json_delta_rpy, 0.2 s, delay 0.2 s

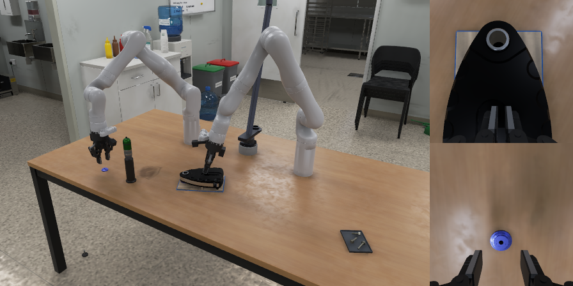R 560 -489 70, 0 0 -100, 100 0 0, 42. L 391 -8 78, 14 -26 -96, -89 -46 0, 7. Camera 1561 783 844, -77 -49 -42, -54 84 0

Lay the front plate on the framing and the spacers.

{"left": {"position": {"x": 2.5, "y": 1.0, "z": -1.0}, "rotation": {"roll": 0.0, "pitch": -0.1, "yaw": -1.7}, "grip": 0.07}}
